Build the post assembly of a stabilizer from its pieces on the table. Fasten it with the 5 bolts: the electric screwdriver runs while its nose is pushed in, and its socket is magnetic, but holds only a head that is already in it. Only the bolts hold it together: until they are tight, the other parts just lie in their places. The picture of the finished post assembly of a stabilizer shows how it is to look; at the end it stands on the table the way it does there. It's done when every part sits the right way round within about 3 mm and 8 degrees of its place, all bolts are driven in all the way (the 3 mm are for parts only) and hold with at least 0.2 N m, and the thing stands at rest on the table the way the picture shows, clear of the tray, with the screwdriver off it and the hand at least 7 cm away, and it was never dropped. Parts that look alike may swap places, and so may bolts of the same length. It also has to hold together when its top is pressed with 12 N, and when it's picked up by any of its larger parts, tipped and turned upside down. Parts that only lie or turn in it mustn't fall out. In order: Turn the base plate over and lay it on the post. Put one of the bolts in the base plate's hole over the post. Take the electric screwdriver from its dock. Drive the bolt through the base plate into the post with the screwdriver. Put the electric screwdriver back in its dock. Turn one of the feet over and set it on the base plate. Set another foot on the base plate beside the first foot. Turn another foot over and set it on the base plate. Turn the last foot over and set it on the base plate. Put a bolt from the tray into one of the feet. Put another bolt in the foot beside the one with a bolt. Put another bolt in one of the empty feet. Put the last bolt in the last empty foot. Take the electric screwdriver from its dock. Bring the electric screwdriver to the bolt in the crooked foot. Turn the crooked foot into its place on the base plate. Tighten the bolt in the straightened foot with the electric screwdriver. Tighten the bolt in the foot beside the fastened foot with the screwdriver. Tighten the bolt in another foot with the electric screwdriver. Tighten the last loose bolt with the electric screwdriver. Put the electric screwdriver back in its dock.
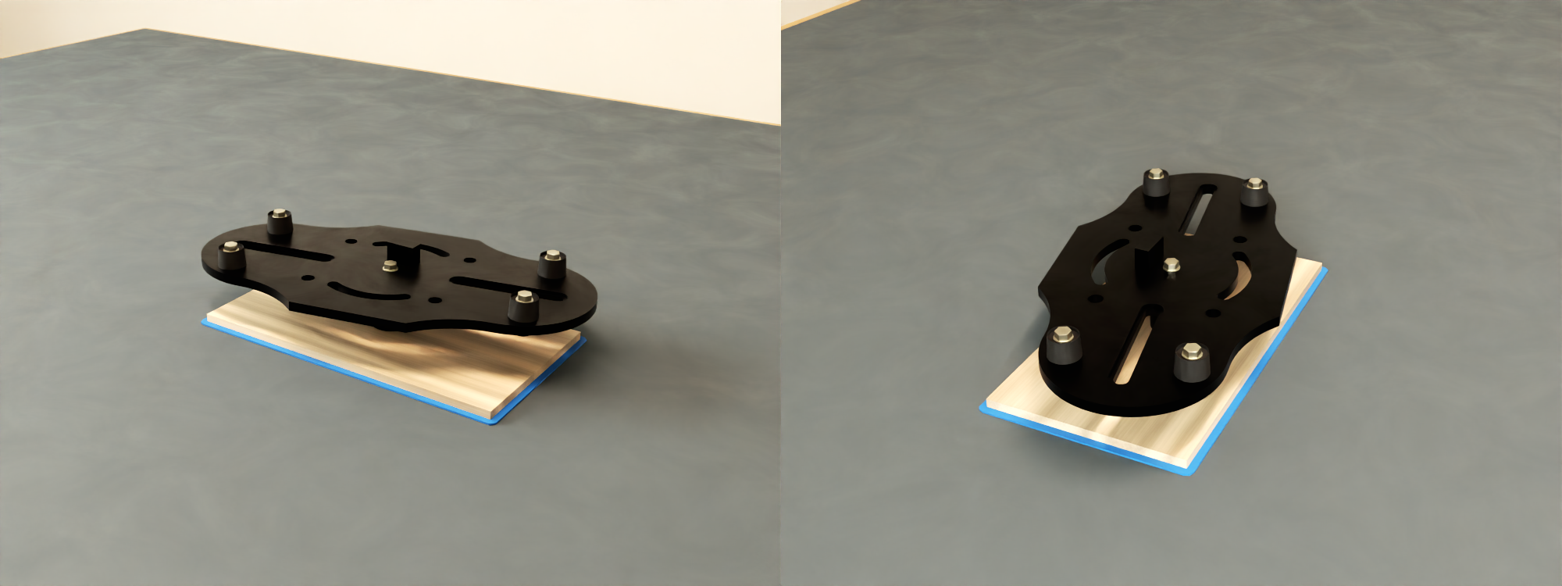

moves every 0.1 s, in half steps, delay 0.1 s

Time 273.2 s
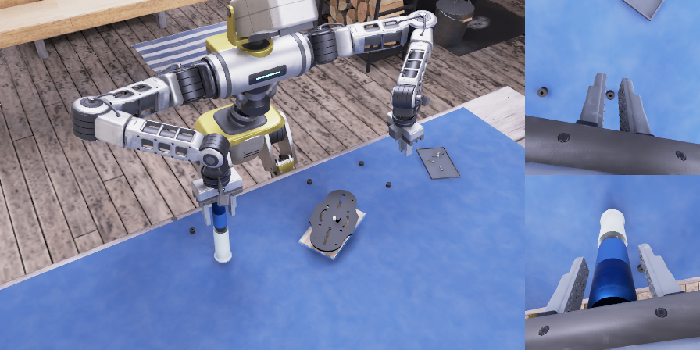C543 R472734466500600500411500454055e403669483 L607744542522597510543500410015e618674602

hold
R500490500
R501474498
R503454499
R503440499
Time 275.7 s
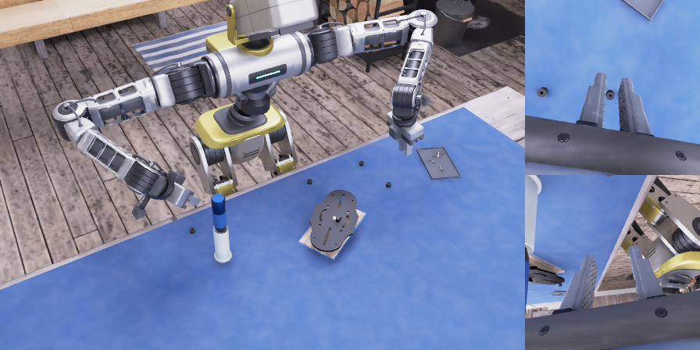C543 R451741486541577548424500565035e379690511 L607744542522597510543500410015e618674602

R486598513506516494500
R490588510505514496500e504482489
R493568505502510496500
R497544501501506498500
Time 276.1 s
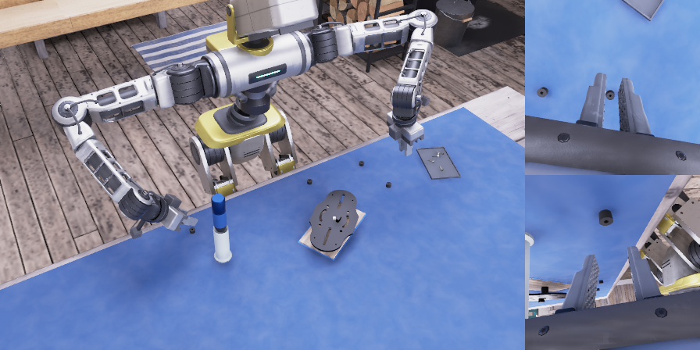C543 R449761488550573547431500573032e379687510 L607744542522597510543500410015e618673602

R498524499
hold
hold
R500500500
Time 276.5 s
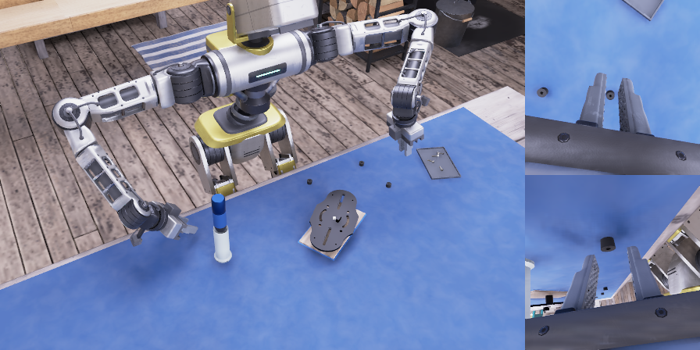C543 R449766488551573546433501574032e380687508 L607744542522597511543500410015e618673602

hold
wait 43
R501502498500500500494
R504510497
R504516497
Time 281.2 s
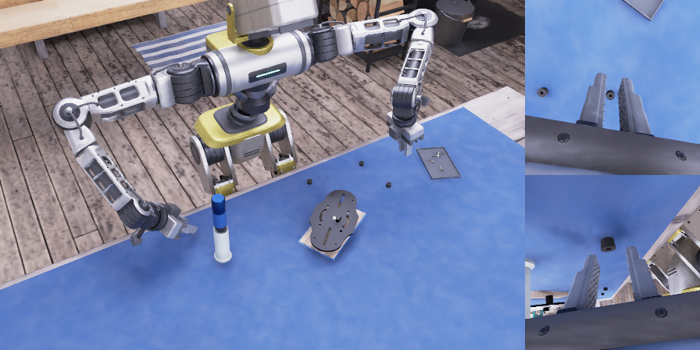C543 R449766488551573546433501574026e380687507 L607744542522597510543500410015e618673602

R504516497
R501512498
R501508498
R500506500
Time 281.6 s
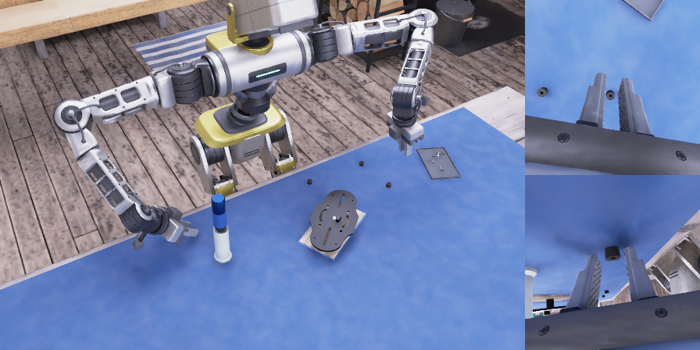C543 R449769488551573546433500574026e382686504 L607744542522597510543500410015e618673602

R500504500
hold
hold
R500500500500500500473
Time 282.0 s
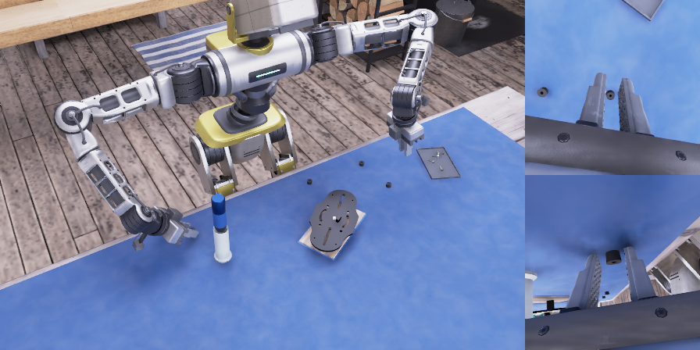C543 R449770488551573546433501574026e382686504 L607744542522597510543500410015e618673602

hold
hold
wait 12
R500492500
R498482499499500502500
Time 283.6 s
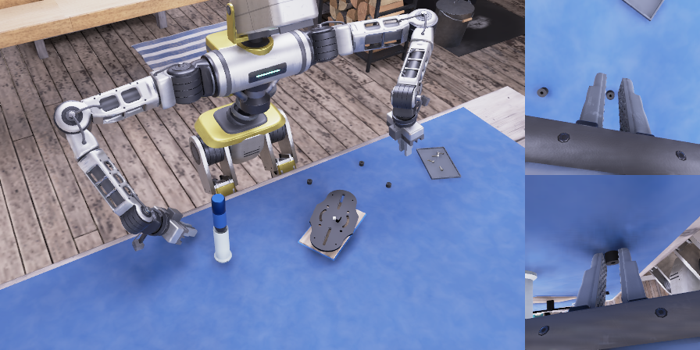C543 R449770488551573546433500574015e382686505 L607744542522597511543500410015e618673602

R491474491493500508500e489496521
R480472482485500515500
R466480470477500526500
R456492460469500536500
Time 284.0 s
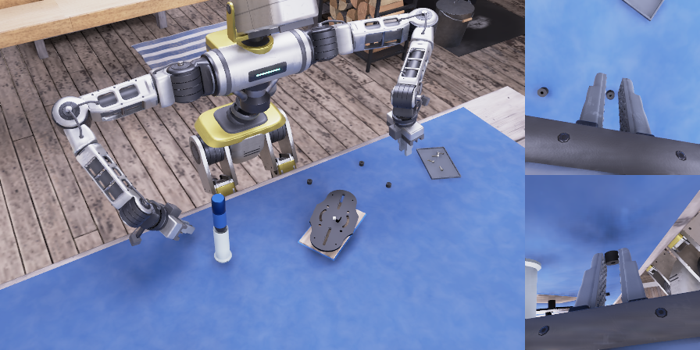C543 R446764485545580540433501574015e379686511 L607744542522597511543500410015e618673602

R453498452465500540500
R452500451462500541500
R452500451462500541500
R452502451462500541500
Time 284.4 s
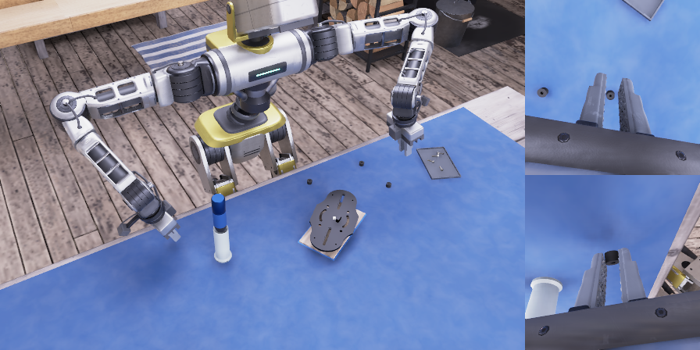C543 R435764474515598513433501574015e377686514 L607744542522597511543500410015e618673602

R453504452464498542500
R453502452464498542500
R452502451462500541500
R451502453462500541500
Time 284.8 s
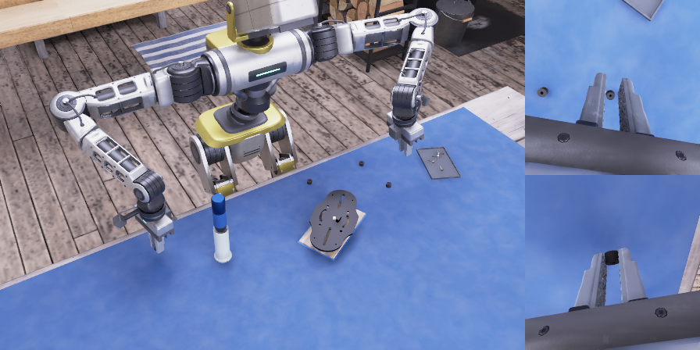C543 R426764465489599490432500573015e379685511 L607744542522597511543500410015e618673602

R450502454464500542500
R451502453462500541500
R457502458466500536500
R465504465472500530500
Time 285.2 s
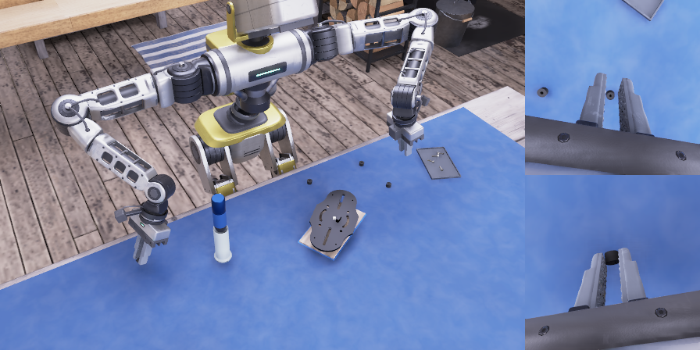C543 R416765455461585464432500574015e382684505 L607744542522597510543500410015e618673602

R477508476480500521500
R487514486489498512500
R493516496
R496514498499500502500e503508495
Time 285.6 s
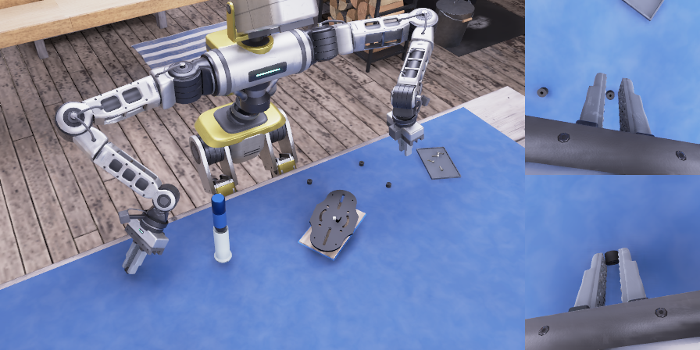C543 R411767450451574454432500573015e384685500 L607744542522597510543500410015e618673602

R498512499
R500510500
R502506501
hold
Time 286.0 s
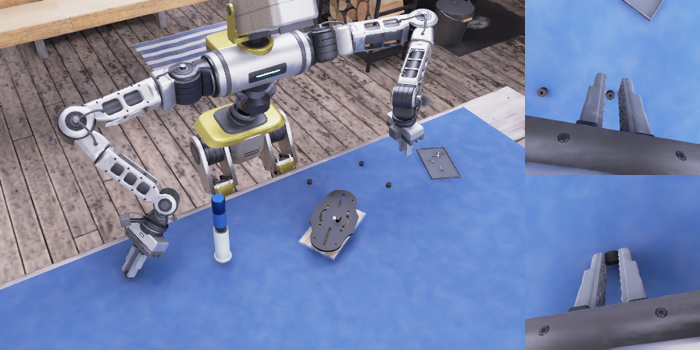C543 R411769450451574454432500573015e385686499 L607744542522597510543500410015e618673602

hold
hold
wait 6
R500500500500500500515
R500500500500500500508
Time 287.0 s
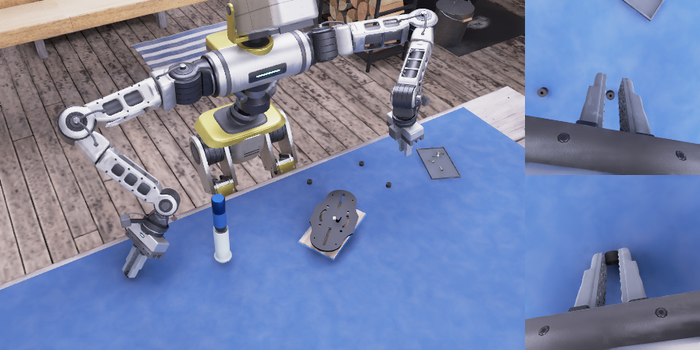C543 R411770450451574454432500573016e385686499 L607744542522597511543500410015e618673602

hold
R498488499501500498500
R496474495506500494500
R496478495516500484500
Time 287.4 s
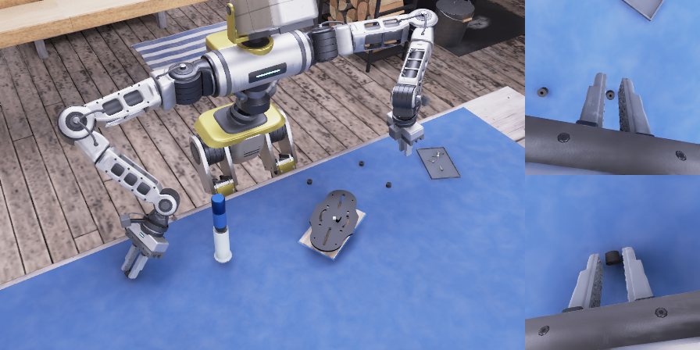C543 R411768450451575455432500573023e383686502 L607744542522597511543500410015e618673602

R496490498527500471503
R498496499534500464500
R501498498535500460500
R501498498535500460500
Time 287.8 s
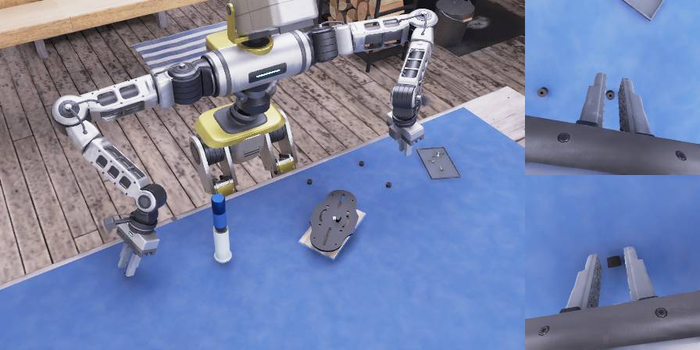C543 R410766450469591471432500573026e379685510 L607744542522597510543500410015e618673602

R500500500538500459500
R502500501538500459500
R502502501536500458504
R502502501536500458500
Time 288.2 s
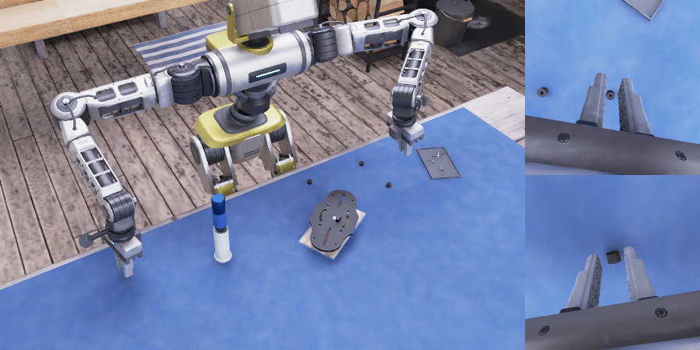C543 R410765450498600498432500574028e379685509 L607744542522597510543500410015e618673602

R502500501538500459500
R502502501537500461500
R502502501535500460500
R500502500532500463500
